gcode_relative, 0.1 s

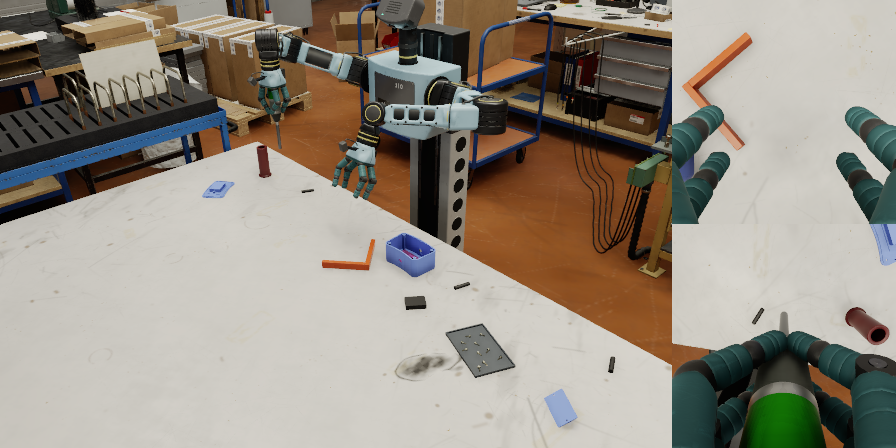R 489 -160 301, 1 2 -100, 17 -98 -1, 0, tips 20 -5 127, 19 9 129, -19 13 130, -19 -13 130. L 505 239 169, 46 0 -89, -1 -100 0, 80, tips 19 48 131, 19 -48 131, -19 -48 131, -19 47 131. Base. Camera 1403 1416 929, -50 -70 -51, -79 61 -6

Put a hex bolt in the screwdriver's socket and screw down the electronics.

T1 G91 G1 X0.0 Y0.3 Z0.1
T2 G91 G1 X0.0 Y0.0 Z0.0 A0.0 B0.0 C0.0 S80.2
M100 (base) 3.7 27.7 0.0
